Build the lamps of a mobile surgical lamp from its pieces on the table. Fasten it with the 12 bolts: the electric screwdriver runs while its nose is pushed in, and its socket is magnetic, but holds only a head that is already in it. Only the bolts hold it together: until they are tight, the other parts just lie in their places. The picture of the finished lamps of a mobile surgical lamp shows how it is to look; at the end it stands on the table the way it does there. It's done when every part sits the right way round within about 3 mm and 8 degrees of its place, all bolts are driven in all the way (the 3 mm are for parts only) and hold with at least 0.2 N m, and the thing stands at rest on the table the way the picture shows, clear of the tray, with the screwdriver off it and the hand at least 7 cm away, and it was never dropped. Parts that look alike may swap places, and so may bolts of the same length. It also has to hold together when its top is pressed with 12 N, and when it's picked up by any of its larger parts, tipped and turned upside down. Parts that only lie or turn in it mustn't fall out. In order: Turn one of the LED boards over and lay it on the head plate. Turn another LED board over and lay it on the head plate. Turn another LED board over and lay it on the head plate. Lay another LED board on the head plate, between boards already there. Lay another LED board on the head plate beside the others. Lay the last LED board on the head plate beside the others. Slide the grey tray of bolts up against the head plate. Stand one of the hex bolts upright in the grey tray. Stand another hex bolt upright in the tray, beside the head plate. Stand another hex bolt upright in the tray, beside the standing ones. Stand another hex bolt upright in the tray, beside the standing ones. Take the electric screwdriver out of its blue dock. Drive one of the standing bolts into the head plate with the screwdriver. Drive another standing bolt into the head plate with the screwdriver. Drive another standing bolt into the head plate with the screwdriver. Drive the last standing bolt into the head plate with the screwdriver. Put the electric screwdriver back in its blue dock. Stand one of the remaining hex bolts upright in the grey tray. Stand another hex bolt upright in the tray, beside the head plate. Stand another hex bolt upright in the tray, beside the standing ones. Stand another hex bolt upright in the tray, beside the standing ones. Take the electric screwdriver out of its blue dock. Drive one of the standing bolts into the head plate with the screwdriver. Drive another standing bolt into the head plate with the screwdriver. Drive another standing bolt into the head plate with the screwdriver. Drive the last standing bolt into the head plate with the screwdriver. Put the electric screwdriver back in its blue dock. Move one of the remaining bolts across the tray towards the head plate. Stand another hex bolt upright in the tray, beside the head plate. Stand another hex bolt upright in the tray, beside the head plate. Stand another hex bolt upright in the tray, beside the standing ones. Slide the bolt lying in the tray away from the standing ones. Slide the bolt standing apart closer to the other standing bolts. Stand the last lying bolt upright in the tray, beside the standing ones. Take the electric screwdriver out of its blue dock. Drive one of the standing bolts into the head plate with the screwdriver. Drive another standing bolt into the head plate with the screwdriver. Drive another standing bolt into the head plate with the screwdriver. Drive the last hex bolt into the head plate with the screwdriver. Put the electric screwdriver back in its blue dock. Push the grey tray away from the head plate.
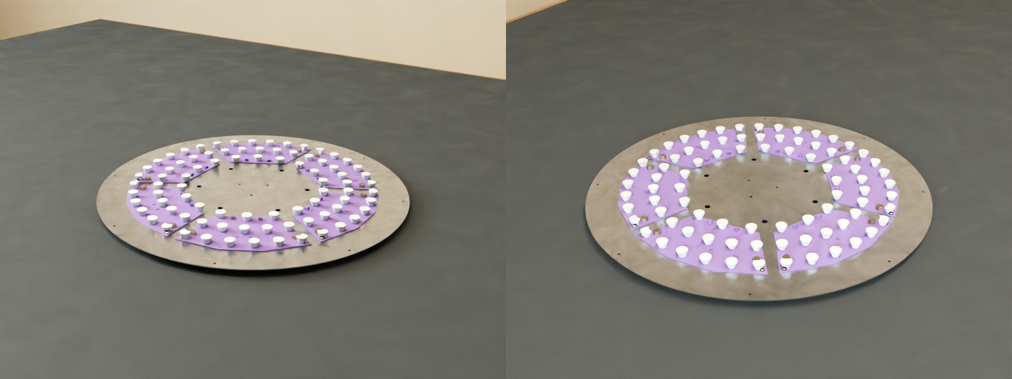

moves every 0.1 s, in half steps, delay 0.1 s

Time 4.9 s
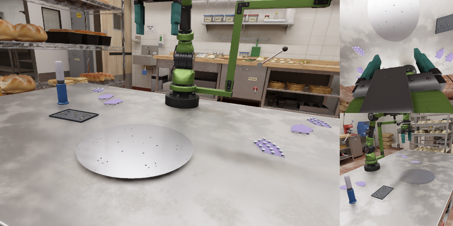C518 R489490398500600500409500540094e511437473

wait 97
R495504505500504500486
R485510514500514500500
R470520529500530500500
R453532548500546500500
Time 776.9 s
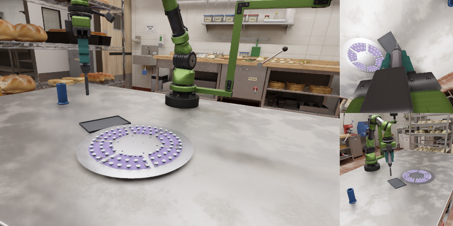C518 R427513424501600500466501594030e492444466

R432488578501530502500
R432488578501530502500
R432488578502532499500
R430488577502532499500
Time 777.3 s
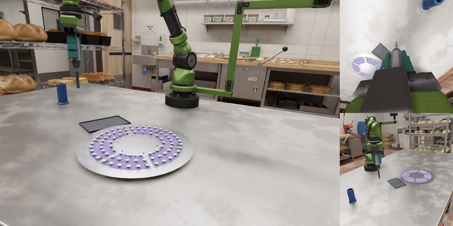C518 R412511441500600500488500599030e486445469

R427488576501530502500
R427488576501528502500
R430488577500524500500
R432488578500516500500
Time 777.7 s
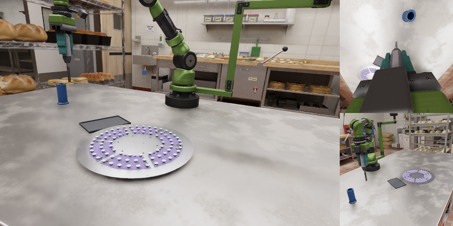C518 R397509458500600500511499599030e475451471

R434490578501508502500
R441502566
R449520551
R466544528
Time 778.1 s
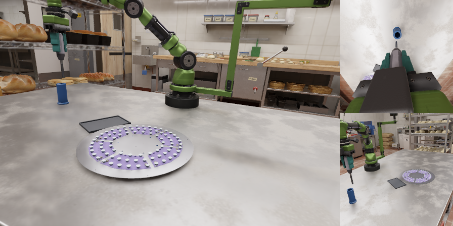C518 R383509473500600501516499599030e461461477

R484560509
R494570500
R498570499
R499560498
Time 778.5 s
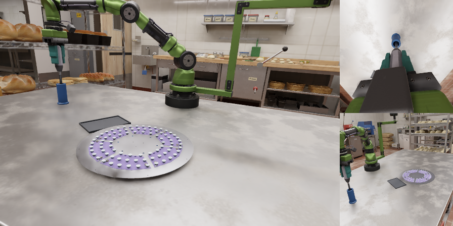C518 R379522476500600501516499599030e457465478

R499544498
R500524500
hold
R500498500
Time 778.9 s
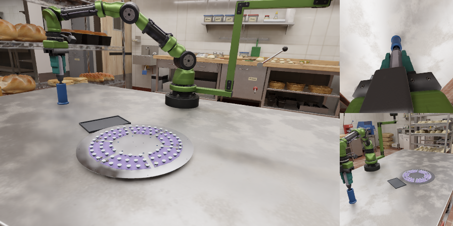C518 R379531475500600501516499599030e457466477

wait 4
R500504500
R502514499498500501500
R504522499
R502522501
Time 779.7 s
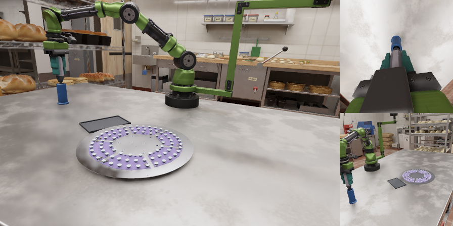C518 R379532475500600500516500599030e457466477

R502516499
R502508499
R502502499499500498500
R502500499
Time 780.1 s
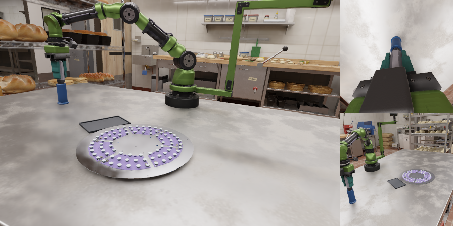C518 R380536475499600500516500599030e457466477

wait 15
R502502499499500498526
hold
hold
R502500499500500500500
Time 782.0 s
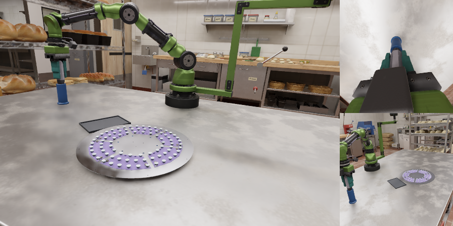C518 R380536475500600500516500599033e457466477

hold
hold
R504500501
R520496499
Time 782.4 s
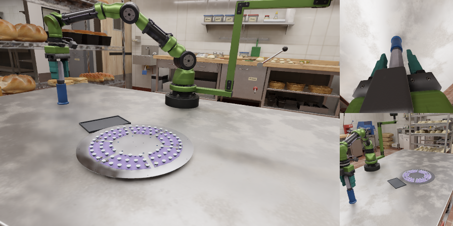C518 R380536475500600500516500599056e457466477

R542490493
R569484488
R590482482500498500504
R597490470499492498500
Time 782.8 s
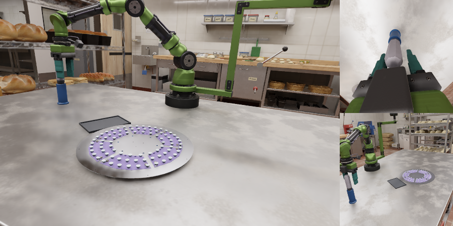C518 R389534474500600500516500599056e465458476

R594500456499486498500
R583514438500476500500
R573524424502468499500
R569528417501464498500
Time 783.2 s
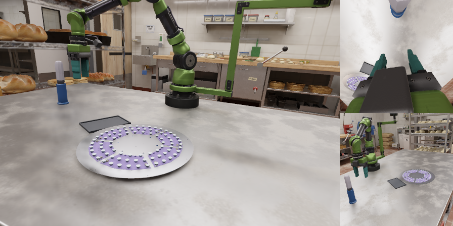C518 R410535463499600499502501600060e482445474

R566528414499462498500
R562530415500462500500
R561532417500462500500
R561532419499462498500
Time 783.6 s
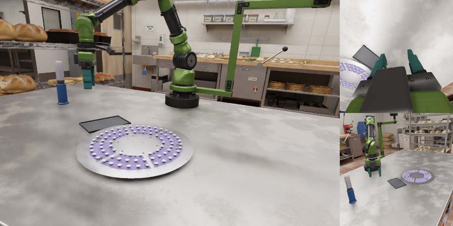C518 R423540446500600500478500598060e487444471

R561532419499462498500
R561532417500462500500
R557534418500464500500
R551540428500468500500
